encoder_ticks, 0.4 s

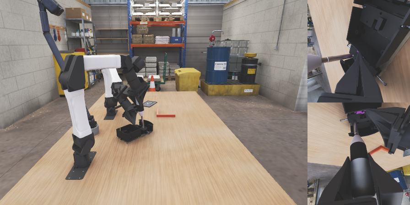R joints 48 -4 96 57 89 0, 288 -47 190, 34 40 -85, -75 66 1, 36. L joints 59 -11 148 -4 106 104, 255 -18 67, 60 -47 -65, -50 41 -76, 0. Camera 368 -1014 498, 0 96 -30, 100 -1 -1
2589,2004,3135,2691,3061,2044,36,2725,1923,3727,2000,3257,3227,0

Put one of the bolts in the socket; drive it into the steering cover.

2589,2037,3095,2719,3061,2043,26,2725,1923,3727,2000,3257,3227,0
